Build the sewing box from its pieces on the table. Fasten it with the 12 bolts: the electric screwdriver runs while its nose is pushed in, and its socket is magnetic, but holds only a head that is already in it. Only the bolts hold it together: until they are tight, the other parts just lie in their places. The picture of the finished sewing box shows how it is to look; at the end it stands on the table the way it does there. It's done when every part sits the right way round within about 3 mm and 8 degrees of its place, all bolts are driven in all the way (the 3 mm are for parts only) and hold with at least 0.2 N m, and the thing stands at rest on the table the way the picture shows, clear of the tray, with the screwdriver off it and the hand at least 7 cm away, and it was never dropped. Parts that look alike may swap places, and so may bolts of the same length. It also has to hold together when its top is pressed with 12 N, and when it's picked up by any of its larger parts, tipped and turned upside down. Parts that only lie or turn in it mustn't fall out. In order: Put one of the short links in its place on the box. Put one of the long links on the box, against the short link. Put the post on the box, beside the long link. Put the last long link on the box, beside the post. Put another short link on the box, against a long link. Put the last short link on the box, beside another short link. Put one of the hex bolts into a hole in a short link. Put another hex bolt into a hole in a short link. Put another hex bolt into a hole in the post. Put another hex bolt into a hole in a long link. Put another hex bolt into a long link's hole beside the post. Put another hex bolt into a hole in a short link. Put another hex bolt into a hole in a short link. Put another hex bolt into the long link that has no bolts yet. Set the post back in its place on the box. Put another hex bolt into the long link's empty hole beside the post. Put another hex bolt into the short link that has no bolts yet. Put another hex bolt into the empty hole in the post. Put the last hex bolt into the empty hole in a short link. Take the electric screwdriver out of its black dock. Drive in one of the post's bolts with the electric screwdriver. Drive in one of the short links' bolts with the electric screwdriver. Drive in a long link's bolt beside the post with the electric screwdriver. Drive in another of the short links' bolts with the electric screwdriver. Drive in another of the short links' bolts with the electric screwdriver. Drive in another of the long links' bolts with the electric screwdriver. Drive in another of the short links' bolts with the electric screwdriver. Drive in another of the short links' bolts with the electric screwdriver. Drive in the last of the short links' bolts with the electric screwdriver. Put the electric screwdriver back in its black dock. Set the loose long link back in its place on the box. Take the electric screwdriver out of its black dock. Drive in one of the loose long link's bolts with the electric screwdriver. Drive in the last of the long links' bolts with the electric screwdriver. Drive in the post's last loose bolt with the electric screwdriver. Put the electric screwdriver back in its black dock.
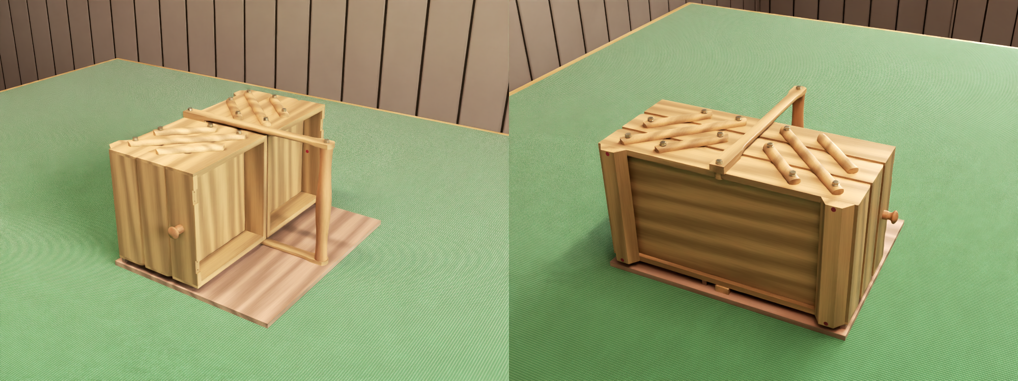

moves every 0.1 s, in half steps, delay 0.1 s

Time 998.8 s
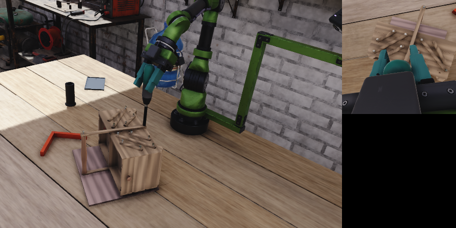C529 R490600465462579452422500563037e547546562

R500510500
hold
hold
hold
hold
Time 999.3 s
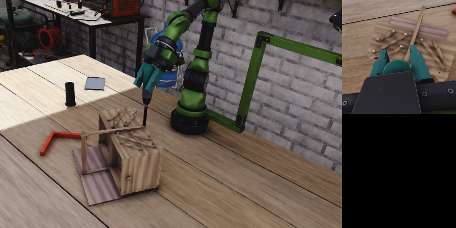C529 R490600465462579452422500563037e547546562

hold
hold
hold
R500512500
hold
